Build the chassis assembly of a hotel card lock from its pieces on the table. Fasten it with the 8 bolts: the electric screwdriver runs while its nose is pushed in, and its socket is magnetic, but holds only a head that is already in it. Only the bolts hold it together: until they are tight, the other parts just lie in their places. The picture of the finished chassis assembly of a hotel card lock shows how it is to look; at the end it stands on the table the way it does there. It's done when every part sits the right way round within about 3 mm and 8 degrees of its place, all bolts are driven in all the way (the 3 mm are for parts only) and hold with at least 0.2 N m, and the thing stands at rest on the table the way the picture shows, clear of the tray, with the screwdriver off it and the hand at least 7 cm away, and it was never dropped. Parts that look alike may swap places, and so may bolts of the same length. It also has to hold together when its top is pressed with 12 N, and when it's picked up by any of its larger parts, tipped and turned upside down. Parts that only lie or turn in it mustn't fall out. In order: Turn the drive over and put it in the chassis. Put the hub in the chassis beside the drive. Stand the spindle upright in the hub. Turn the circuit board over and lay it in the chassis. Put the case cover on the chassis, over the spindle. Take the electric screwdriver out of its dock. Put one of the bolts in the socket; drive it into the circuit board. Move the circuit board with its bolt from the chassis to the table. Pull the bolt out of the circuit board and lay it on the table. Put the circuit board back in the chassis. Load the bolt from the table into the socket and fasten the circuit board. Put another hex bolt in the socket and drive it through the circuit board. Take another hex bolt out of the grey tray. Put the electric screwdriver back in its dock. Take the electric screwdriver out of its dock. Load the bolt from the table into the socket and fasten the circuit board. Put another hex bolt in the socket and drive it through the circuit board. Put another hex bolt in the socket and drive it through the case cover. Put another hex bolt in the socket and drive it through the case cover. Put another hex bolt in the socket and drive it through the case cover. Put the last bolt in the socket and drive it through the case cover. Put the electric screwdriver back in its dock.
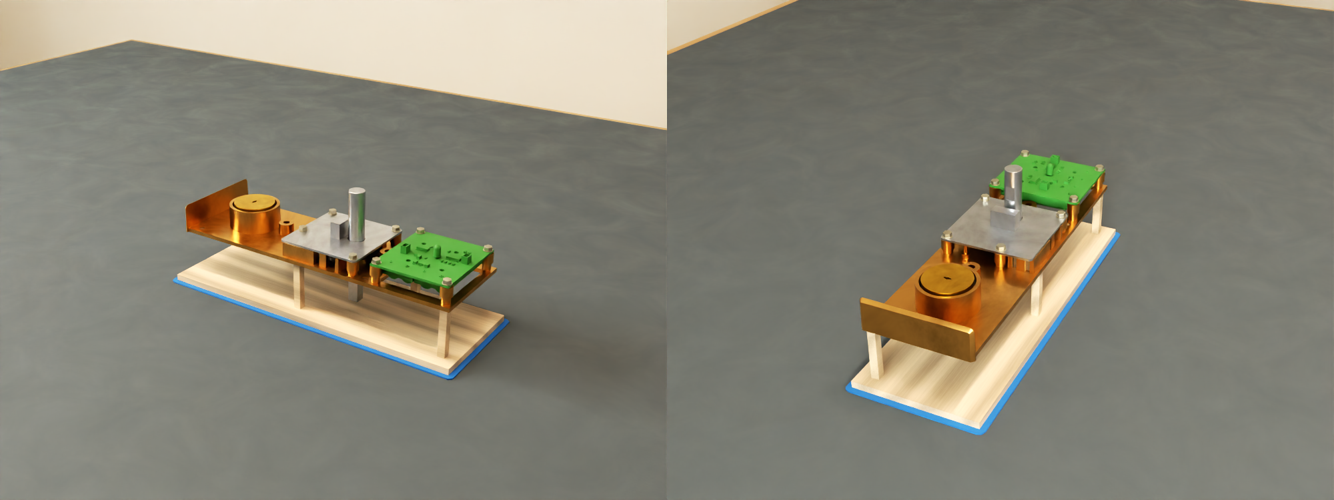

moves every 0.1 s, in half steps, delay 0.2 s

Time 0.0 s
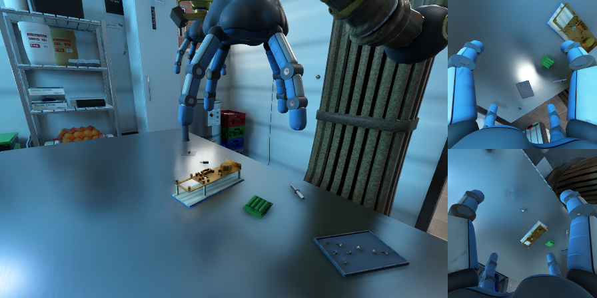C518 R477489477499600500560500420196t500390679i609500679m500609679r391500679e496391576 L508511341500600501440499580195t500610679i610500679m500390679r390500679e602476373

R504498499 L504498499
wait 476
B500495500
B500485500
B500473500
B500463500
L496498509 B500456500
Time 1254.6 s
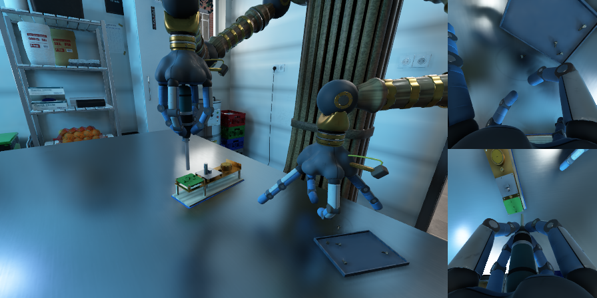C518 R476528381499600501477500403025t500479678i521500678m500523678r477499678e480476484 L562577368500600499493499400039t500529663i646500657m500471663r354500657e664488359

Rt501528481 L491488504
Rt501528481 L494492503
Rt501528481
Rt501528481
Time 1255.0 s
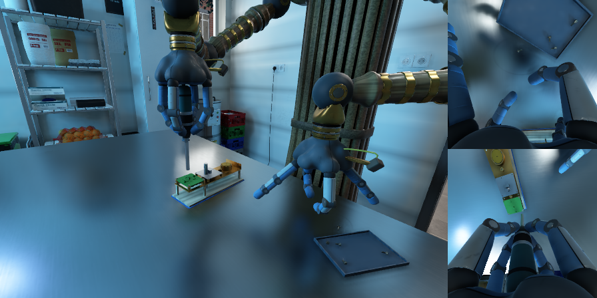C518 R476528381499600501477500403025t500479678i521500678m500523678r477499678e480476484 L560574368500600499493499400040t500530663i646500657m500470663r354500657e662488358

Rt501528481
Rt501528481
Rt501528481
Rt501528481
Rt501528481
Rt501528481
Rt501528481
Rt501528481
Rt501528481
Rt501528481
Rt501528481
Rt501528481
Rt501528481
Rt501528481
Rt501528481
Rt501528481
Rt501528481i461501470
Rt501528481
Rt501528481
Rt501528481
Rt501528481
Rt501528481
Rt501528481
Rt501528481
Rt501528481
Rt501528481
Rt501528481
Rt501528481
Rt501528481
Rt501528481
Rt501528481
Rt501528481
Rt501528481
Rt501528481
Rt501528481
Rt501528481
Rt501528481
Rt501528481
Rt501528481
Rt501528481
Rt501528481
Rt501528481
Rt501528481
Rt501528481
Rt501528481
Rt501528481
Rt501528481
Rt501528481
Rt501528481
Rt501528481
Rt501528481
Rt501528481
Rt501528481
Rt501528481
Rt501528481
Rt501528481
Rt501528481
Rt501528481
Rt501528481
Rt501528481
Rt501528481
Rt501528481
Rt501528481
Rt501528481
Rt501528481 L502498502t500496500m500503500
Rt501528481 L504498499498496500500t500491500m500509500
Rt501528481 L504498497498490500500t500488500m500512500e502512512
Rt501528481m499461471 L506498497500484500500t500488500m500512500
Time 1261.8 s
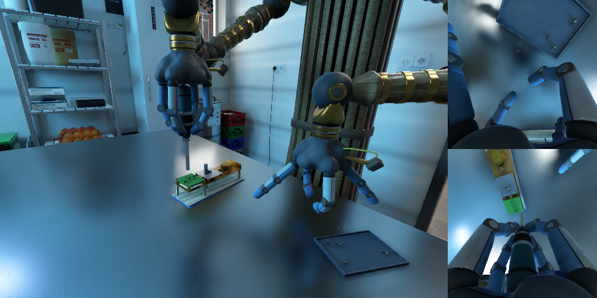C518 R476528381499600501477500403025t500479678i521500678m499523678r477499678e480476484 L560574368500600499494499400036t500527663i646500657m500471663r354500657e662488358

Rt501528481 L509498492500478500500t500497498i499500501m500504497r501500501
Rt501528481 L510500488500470500500t500491493i494500505m500514490r504500503
Rt501528481 L512500488500466500500t500486489i493500506m500521483r507500506
Rt501528481 L514500487500466500500t500484489i492500506m500523483r508500506
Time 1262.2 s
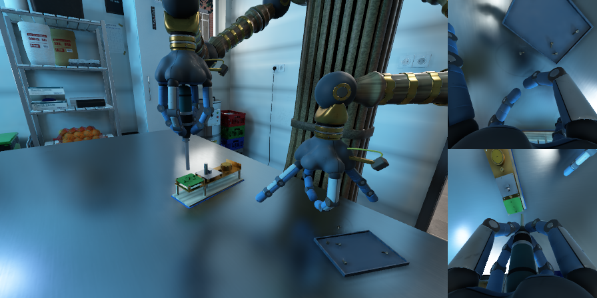C518 R476528381499600501477500403025t500479678i521500678m499523678r477499678e480476484 L561574366500600499508499400013t500516662i646500658m500483661r354500658e665491362

Rt501528481 L511498486498468500500t500490493i492500506m500515489r508500506
Rt501528481 L512498488498468500500t500493496i492500506m500512492r508500506
Rt501528481 L512498488500466500500t500495498i492500505m500510494r508500505
Rt501528481 L513500485500466500500t500506506i511500491m500493507r489500491e504522530
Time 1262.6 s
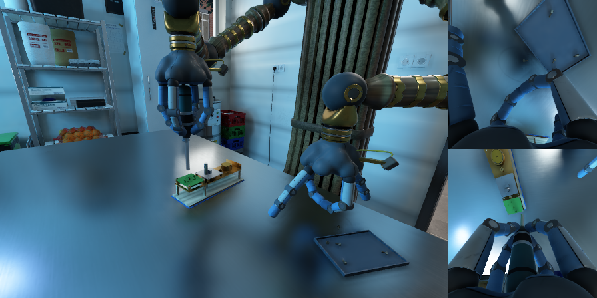C518 R476528381499600501477500403025t500479678i521500678m499523678r477499678e480476484 L564575363500600499533499406000t500507657i636500665m500493656r364500666e668495368

Rt501528481 L511500486500466500500i513500490
Rt501528481 L512498488498466498500i511500492
Rt501528481 L512498488498466498500i505500496
Rt501528481i461500470 L513500485500466500500
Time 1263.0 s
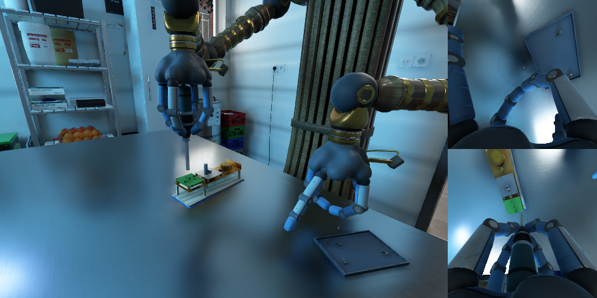C518 R476528381499600501477500403025t500479678i521500678m499523678r477499678e480476484 L566575359500600499557499418005t500513662i643500660m500488662r357500660e670499374

Rt501528481 L514502487500468500500e503502506
Rt501528481 L512506489498472500500e502492489
Rt501528482m500461472 L510512490498476500500
Rt501528482 L507518495500482500500
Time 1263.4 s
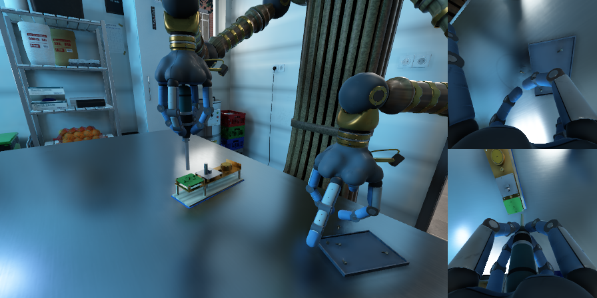C518 R476528381499600501477500403025t500479678i521500678m499523678r477499678e480476484 L569575356501600499576499435007t500513663i646500657m500487663r354500658e671499376

Rt501528481 L504520497500488500500
Rt501528481 L502518500
Rt501528481 L502514502
Rt501528481 L500506502500500500500
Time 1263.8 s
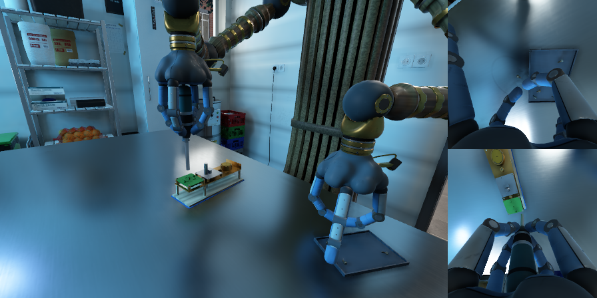C518 R476528381499600501477500403025t500479678i521500678m499523678r477499678e480476484 L570580354501600499584499445007t500513663i646500657m500487663r354500658e671501378

Rt501528481
Rt501528481 L500498502
Rt501528481
Rt501528481
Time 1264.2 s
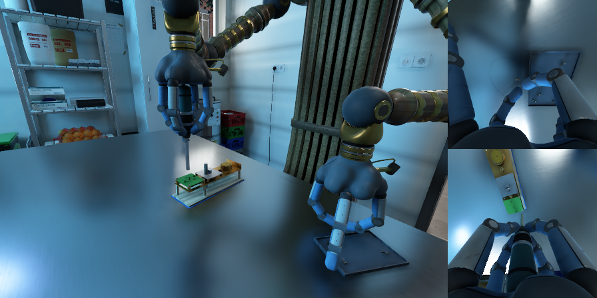C518 R476528381499600501477500403025t500479678i521500678m499523678r477499678e480476484 L570581354501600499584499445007t500513663i646500657m500487663r354500658e671501378

Rt501528481
Rt501528481
Rt501528481
Rt501528482
Rt501528482
Rt501528481
Rt501528481
Rt501528481
Rt501528482
Rt501528482
Rt501528482
Rt501528481
Rt501528481
Rt501528482
Rt501528482
Rt501528482
Rt501528482
Rt501528482
Rt501528482
Rt501528482
Rt501528482
Rt501528482
Rt501528482
Rt501528482
Rt501528482
Rt501528482
Rt501528482
Rt501528482
Rt501528482
Rt501528482
Rt501528482
Rt501528482
Rt501528482
Rt501528482
Rt501528482
Rt501528482
Rt501528482 L503500506e499496494
Rt501528482 L506500511e504490487
Rt501528482 L509502515e507486484
Rt501528482 L512504518e509484486
Rt501528482 L509506517
Rt501528482 L506508511
